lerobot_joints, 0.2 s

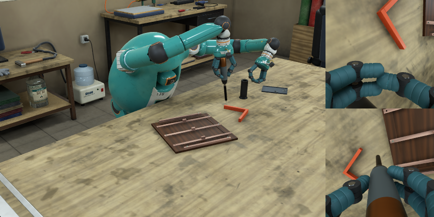R joints 135 45 -66 75 -74 103 7, 549 -23 267, 2 12 -99, -53 -84 -12, 20, tips 0 -19 145, 12 17 146, -12 19 147. L joints 60 84 -12 91 -59 94 -88, 488 321 126, -7 -61 -79, -39 -71 58, 0, tips 0 5 129, 12 -4 130, -12 -4 130. Torso joints 337. Base. Camera 1508 -1330 813, -66 63 -41, 69 72 -1
{"right_j1.pos": 134.8, "right_j2.pos": 45.1, "right_j3.pos": -66.5, "right_j4.pos": 74.9, "right_j5.pos": -73.5, "right_j6.pos": 102.6, "right_j7.pos": 6.9, "right_grip.pos": 16, "right_thumb_x.pos": 0.0, "right_thumb_y.pos": -18.7, "right_thumb_z.pos": 144.8, "right_index_x.pos": 11.5, "right_index_y.pos": 17.3, "right_index_z.pos": 146.4, "right_middle_x.pos": -11.5, "right_middle_y.pos": 19.5, "right_middle_z.pos": 146.7, "left_j1.pos": 60.3, "left_j2.pos": 83.5, "left_j3.pos": -12.4, "left_j4.pos": 91.2, "left_j5.pos": -59.4, "left_j6.pos": 94.5, "left_j7.pos": -88.4, "left_grip.pos": 0, "left_thumb_x.pos": 0.0, "left_thumb_y.pos": 5.4, "left_thumb_z.pos": 128.9, "left_index_x.pos": 11.5, "left_index_y.pos": -3.7, "left_index_z.pos": 130.2, "left_middle_x.pos": -11.5, "left_middle_y.pos": -4.2, "left_middle_z.pos": 130.1, "t1.pos": 337.2, "forward.pos": 0.0, "left.pos": 0.0, "turn_left.pos": 0.0}

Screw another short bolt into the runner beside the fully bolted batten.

{"right_j1.pos": 134.4, "right_j2.pos": 43.5, "right_j3.pos": -68.5, "right_j4.pos": 69.3, "right_j5.pos": -76.1, "right_j6.pos": 104.0, "right_j7.pos": 2.0, "right_grip.pos": 4, "right_thumb_x.pos": 0.0, "right_thumb_y.pos": -1.0, "right_thumb_z.pos": 137.0, "right_index_x.pos": 11.5, "right_index_y.pos": 4.1, "right_index_z.pos": 142.1, "right_middle_x.pos": -11.5, "right_middle_y.pos": 2.5, "right_middle_z.pos": 140.7, "left_j1.pos": 62.1, "left_j2.pos": 86.2, "left_j3.pos": -15.1, "left_j4.pos": 86.8, "left_j5.pos": -64.3, "left_j6.pos": 97.9, "left_j7.pos": -88.6, "left_grip.pos": 0, "left_thumb_x.pos": 0.0, "left_thumb_y.pos": 6.4, "left_thumb_z.pos": 128.4, "left_index_x.pos": 11.5, "left_index_y.pos": -5.7, "left_index_z.pos": 130.2, "left_middle_x.pos": -11.5, "left_middle_y.pos": -5.2, "left_middle_z.pos": 129.6, "t1.pos": 337.2, "forward.pos": -0.1, "left.pos": 0.2, "turn_left.pos": 0.0}
